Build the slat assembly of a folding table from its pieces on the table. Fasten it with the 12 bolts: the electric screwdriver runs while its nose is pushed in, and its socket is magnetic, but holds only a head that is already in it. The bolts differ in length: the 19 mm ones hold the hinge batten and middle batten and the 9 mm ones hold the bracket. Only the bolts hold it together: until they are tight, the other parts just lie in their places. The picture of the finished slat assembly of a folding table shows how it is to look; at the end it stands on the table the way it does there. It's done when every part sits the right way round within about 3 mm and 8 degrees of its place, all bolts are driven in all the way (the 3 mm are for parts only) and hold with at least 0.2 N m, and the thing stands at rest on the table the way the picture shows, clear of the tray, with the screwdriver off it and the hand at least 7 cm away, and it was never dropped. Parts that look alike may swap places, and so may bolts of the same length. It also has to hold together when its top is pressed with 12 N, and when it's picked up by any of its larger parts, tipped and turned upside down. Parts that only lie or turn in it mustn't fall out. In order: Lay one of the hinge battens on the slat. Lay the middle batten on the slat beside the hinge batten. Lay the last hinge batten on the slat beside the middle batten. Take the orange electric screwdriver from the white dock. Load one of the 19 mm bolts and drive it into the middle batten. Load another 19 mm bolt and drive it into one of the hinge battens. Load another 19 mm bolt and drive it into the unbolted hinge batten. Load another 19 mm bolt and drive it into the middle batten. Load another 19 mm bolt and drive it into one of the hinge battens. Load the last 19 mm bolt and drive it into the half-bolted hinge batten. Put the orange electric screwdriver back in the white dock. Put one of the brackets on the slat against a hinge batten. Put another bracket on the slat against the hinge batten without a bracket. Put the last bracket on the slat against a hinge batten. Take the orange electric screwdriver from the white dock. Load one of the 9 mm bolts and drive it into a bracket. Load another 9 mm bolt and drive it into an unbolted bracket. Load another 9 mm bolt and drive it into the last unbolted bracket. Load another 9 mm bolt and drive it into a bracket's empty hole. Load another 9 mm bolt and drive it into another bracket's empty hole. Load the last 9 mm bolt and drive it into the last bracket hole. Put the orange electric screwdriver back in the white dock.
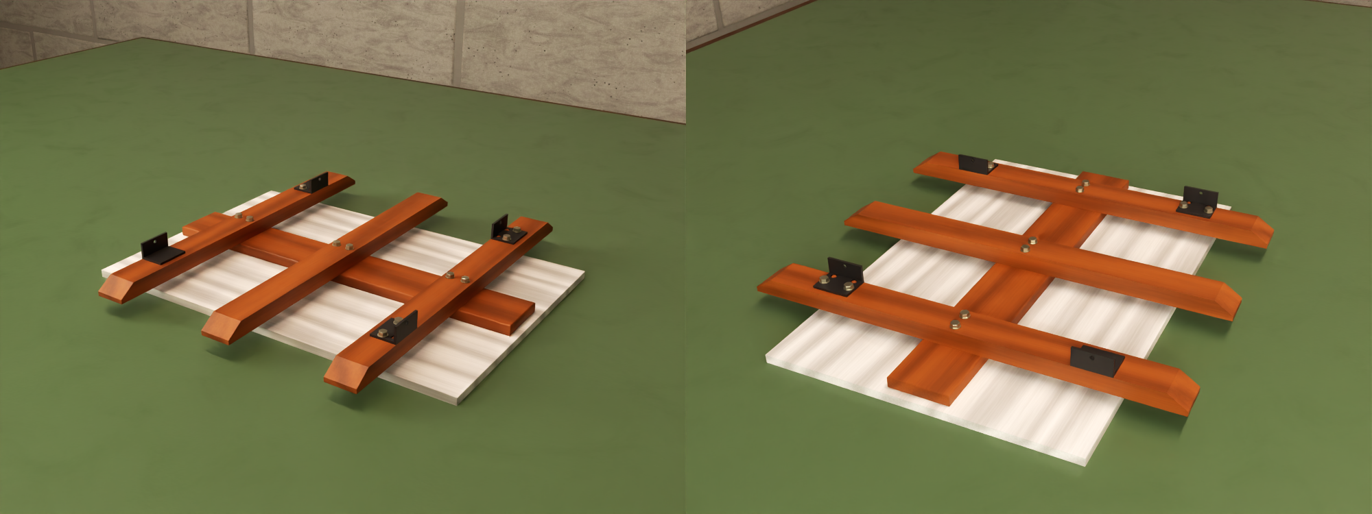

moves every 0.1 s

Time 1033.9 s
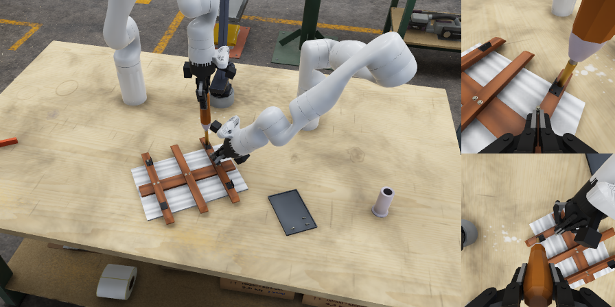C545 R480700505503600499489499401031e438582560 L486740486447576538556497583002e587630450

hold
hold
hold
hold
hold
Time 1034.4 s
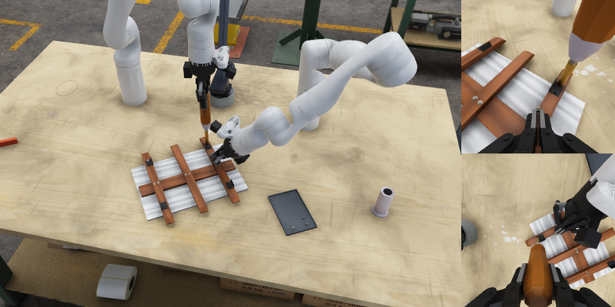C545 R480700505503600499489499401031e438582560 L486740486447576538556497583002e587630450

hold
hold
hold
hold
hold
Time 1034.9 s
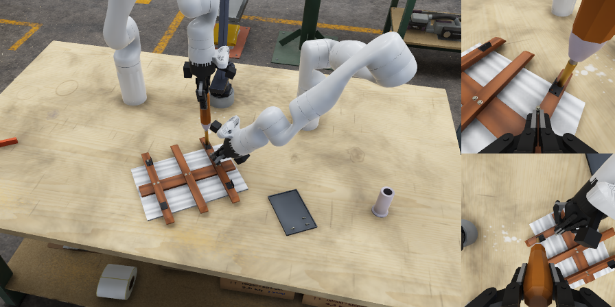C545 R480700505503600499489499401031e438582560 L486740486447576538556497583002e587630450

hold
hold
hold
hold
hold
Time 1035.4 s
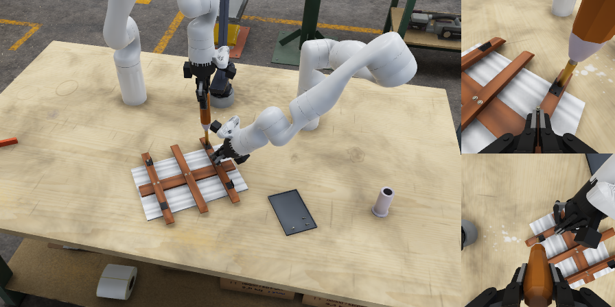C545 R480700505503600499489499401031e438582560 L486740486447576538556497583002e587630450

hold
R499502500
R500500500
R500495500
R500488500500500500500
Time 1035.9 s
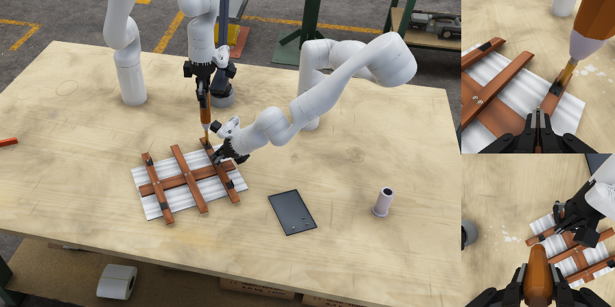C545 R480700504503600499489499401031e438582560 L486740486447576538556497583002e587630450

R501476500499501498500
R502465498499502495500
R502458497498502492500 L500500500
R503453495497503489500 L502495500
R506451494497504486500 L505487499
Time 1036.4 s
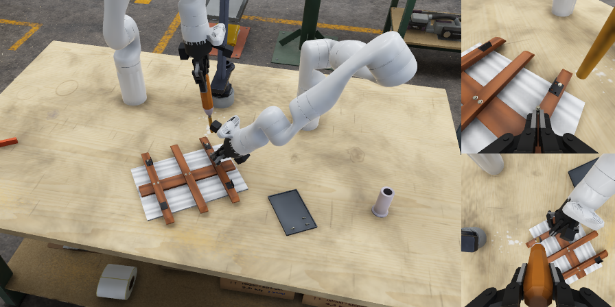C545 R481681503514599495485497401031e425578565 L486739486447576538555497583002e587629450

R509453491497505485500 L510480497500499499500
R512456486497505485500 L520476495501498499500
R515463482498504485500 L530476492502497499500
R519477477498504484500 L539481489503496498500
R522494475497504484500 L544486488504496498500
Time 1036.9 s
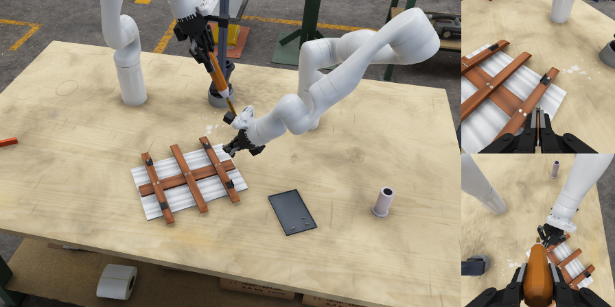C545 R488661495540591489476498403031e415577569 L499728483447576537551494586002e602620461

R522513478498504485500 L547491488503496498500
R518525482498504485500 L546494488503497498500
R512529487498504487500 L540496490503497499500
R508528492498503490500e501501489 L535497490503497499500
R506528495499502491500 L533497492502498498500
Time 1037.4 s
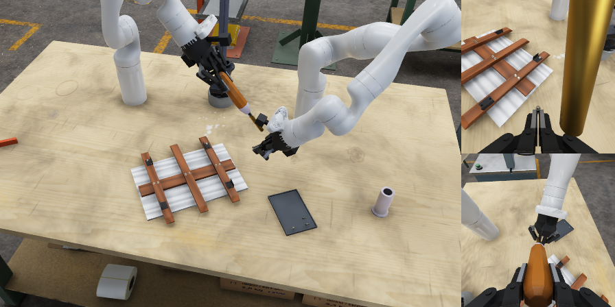C545 R497672486560578482470501405031e418578564 L521724477446576537545488588002e621619473

R507530497500502492500e502503481 L533497490502498498500
R509529497500502493500 L534496491502498498500
R510526498500501495500e503504478 L530497492502498499500
R509520498500501497500 L521498494502498499500
R507512499 L512499497
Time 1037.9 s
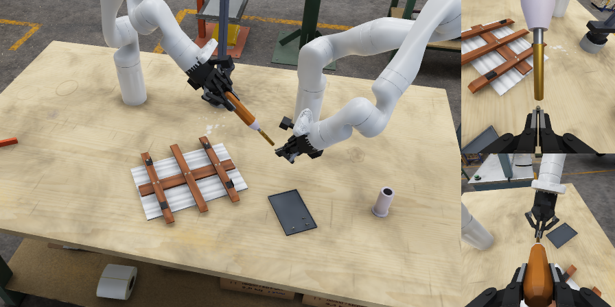C545 R501686484568571480467504406031e420580554 L537722472447576537541485590002e629618482

R506507500
L501500500
hold
R500499500499500499500 L500499500
hold
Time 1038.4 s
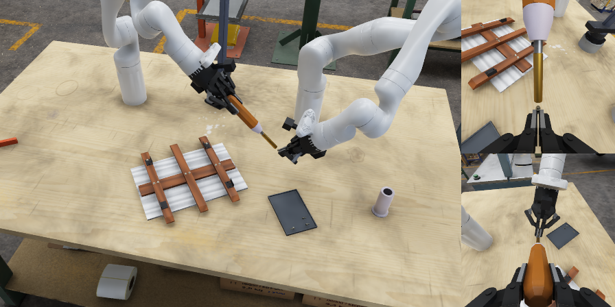C545 R503688484568571480468504405031e421580552 L538722472447576538541484590002e630618482

hold
hold
hold
hold
hold
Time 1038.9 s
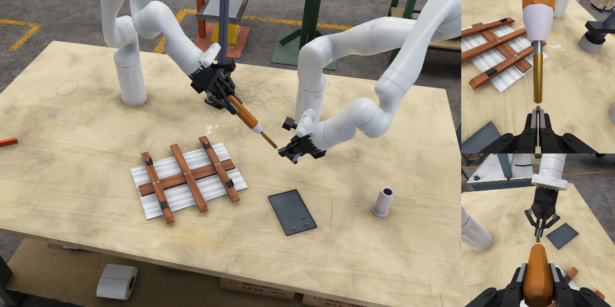C545 R503688484568571480468504406031e421580552 L538722472447576538541484590002e630618482

hold
R500499501500500499500
hold
hold
hold
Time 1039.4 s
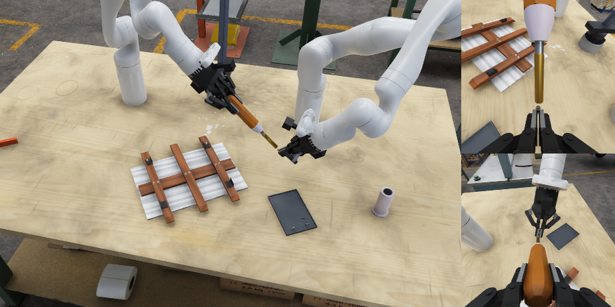C545 R503688484568570480467504406031e421580552 L538722472447576538541484590002e630618482

hold
hold
hold
hold
hold
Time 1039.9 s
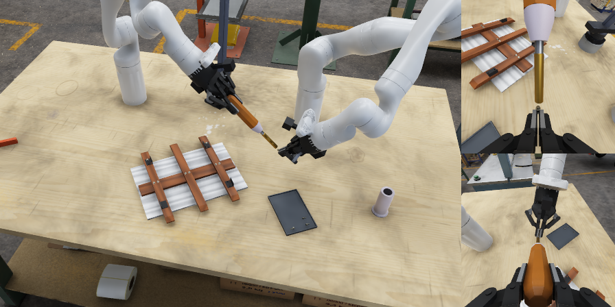C545 R503688484568570480468504406031e421580552 L538722472447576538541484590002e630618482

hold
hold
hold
hold
hold
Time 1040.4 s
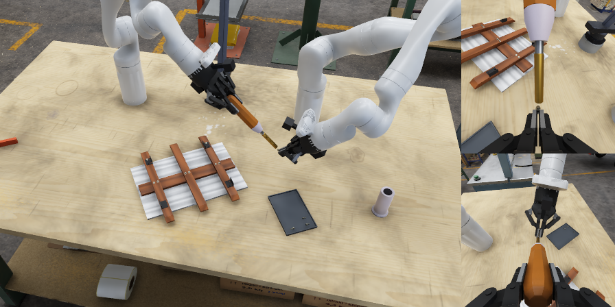C545 R503688484568570480468504406031e421580552 L538722472447576538541484590002e630618482

hold
hold
hold
hold
hold
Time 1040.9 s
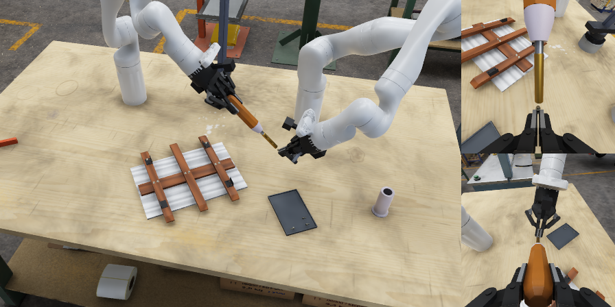C545 R503688484568570480468504406031e421580552 L538722472447576538541484590002e630618482

hold
hold
hold
hold
hold
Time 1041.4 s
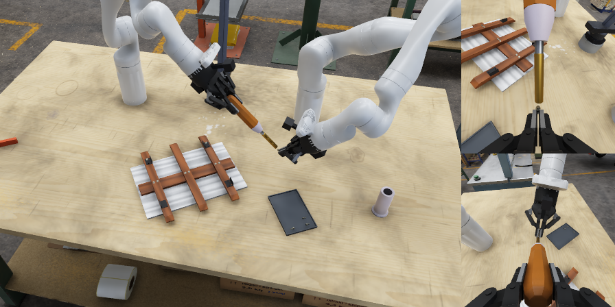C545 R503688484568570480468504406031e421580552 L538722472447576538541484590002e630618482

hold
hold
hold
hold
hold
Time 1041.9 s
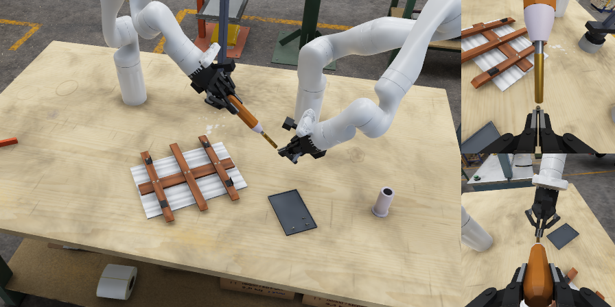C545 R503688484568570480468504406031e421580552 L538722472447576538541484590002e630618482

hold
hold
hold
hold
hold
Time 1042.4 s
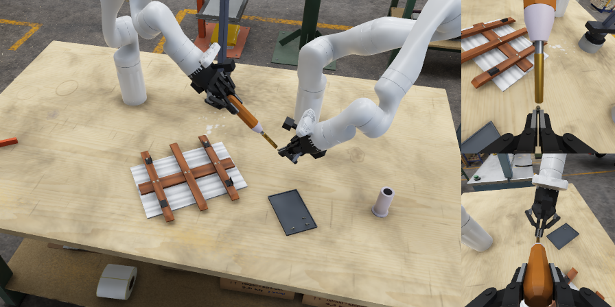C545 R503688484568570480468504406031e421580552 L538722472447576538541484590002e630618482

hold
hold
hold
hold
hold
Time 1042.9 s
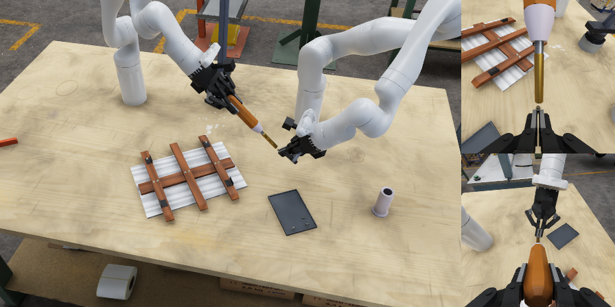C545 R503688484568570480468504406031e421580552 L538722472447576538541484590002e630618482

hold
hold
hold
hold
hold
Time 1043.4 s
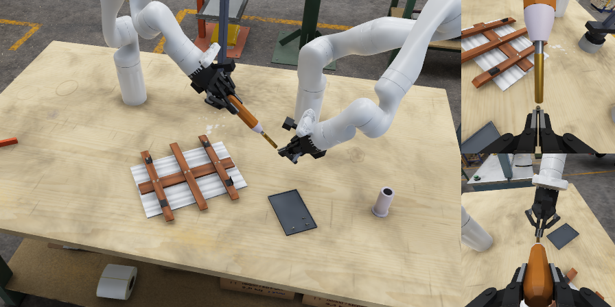C545 R503688484568570480468504406031e421580552 L538722472447576538541484590002e630618482

hold
hold
hold
hold
hold
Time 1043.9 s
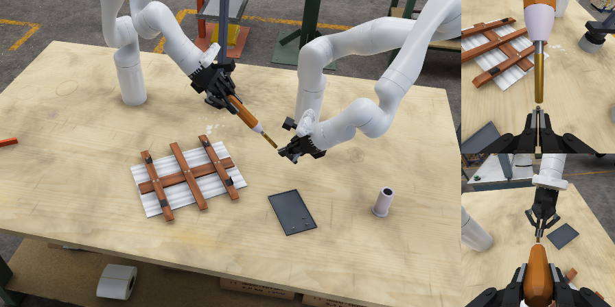C545 R503688484568570480468504406031e421580552 L538722472447576538541484590002e630618482

hold
hold
hold
hold
hold
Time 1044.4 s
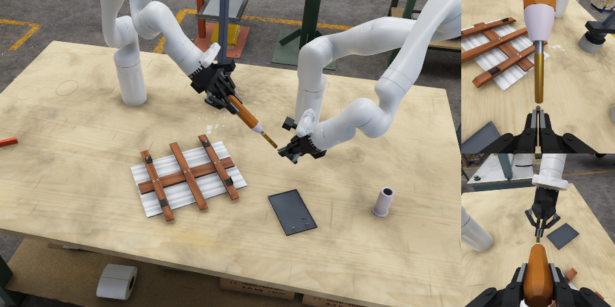C545 R503688484568570480468504406031e421580552 L538722472447576538541484590002e630618482

hold
hold
hold
hold
hold
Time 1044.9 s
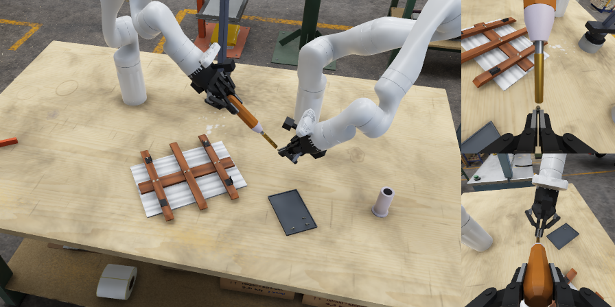C545 R503688484568570480468504406031e421580552 L538722472447576538541484590002e630618482

hold
hold
hold
hold
hold
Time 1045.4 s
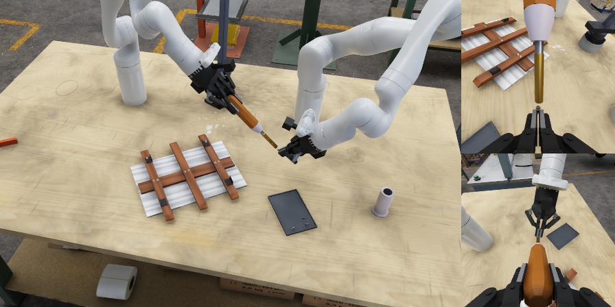C545 R503688484568570480468504406031e421580552 L538722472447576538541484590002e630618482

hold
hold
hold
hold
hold
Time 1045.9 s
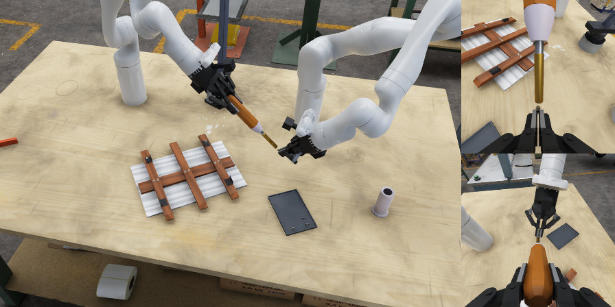C545 R503688484568570480468504406031e421580552 L538722472447576538541484590002e630618482

hold
hold
hold
hold
hold
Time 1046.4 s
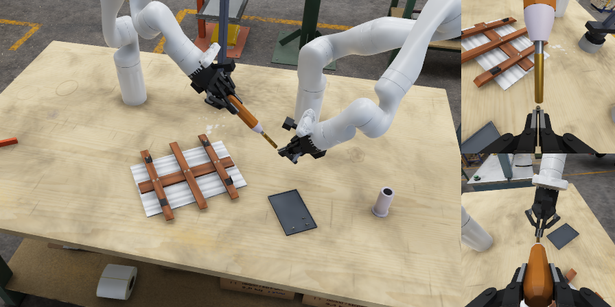C545 R503688484568570480468504406031e421580552 L538722472447576538541484590002e630618482

hold
hold
hold
hold
hold
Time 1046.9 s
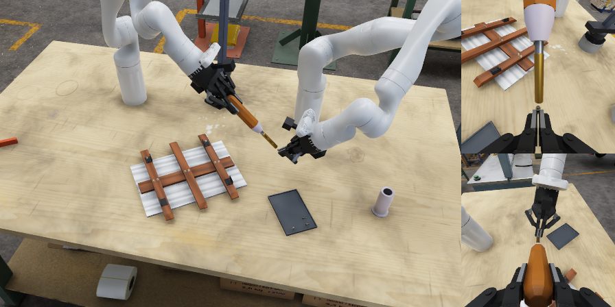C545 R503688484568570480468504406031e421580552 L538722472447576538541484590002e630618482

hold
hold
hold
hold
hold
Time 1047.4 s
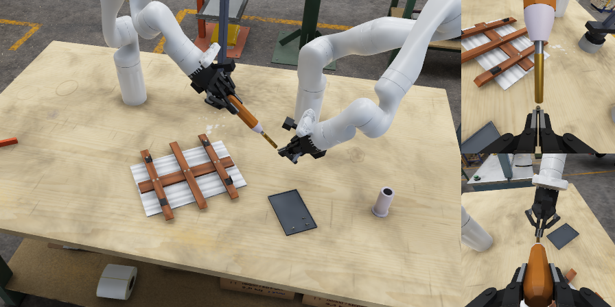C545 R503688484568570480468504406031e421580552 L538722472447576538541484590002e630618482

hold
hold
hold
hold
R500500499
